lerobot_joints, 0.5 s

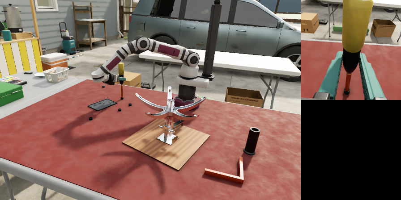R joints 52 67 65 -96 131 -84, 92 -396 139, -95 4 -32, 4 100 0, 29. Camera 1217 218 557, -86 -32 -40, -36 93 3
{"j1.pos": 51.5, "j2.pos": 66.7, "j3.pos": 64.9, "j4.pos": -95.7, "j5.pos": 131.3, "j6.pos": -83.8, "grip.pos": 37}

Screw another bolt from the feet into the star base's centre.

{"j1.pos": 49.6, "j2.pos": 59.9, "j3.pos": 75.8, "j4.pos": -93.4, "j5.pos": 121.6, "j6.pos": -77.5, "grip.pos": 0}
